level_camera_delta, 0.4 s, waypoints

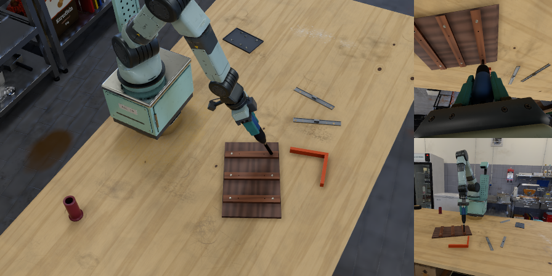R 72 1298 1124, 40 91 -2, 1 1 100, 36. Camera 1465, -5 77 64, 100 6 0

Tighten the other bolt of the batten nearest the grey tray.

R499474501499500506490
